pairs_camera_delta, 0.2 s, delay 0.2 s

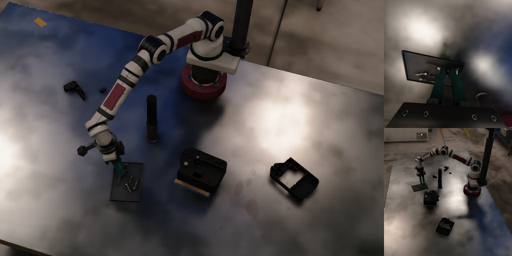R -234 136 1825, 19 57 80, -11 -80 60, 14. Camera 1568, 5 -60 -80

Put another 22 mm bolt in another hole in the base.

position x=+0 y=+0 z=+0 rotation rx=+0.0 ry=+0.0 rz=+0.1 grip=-14
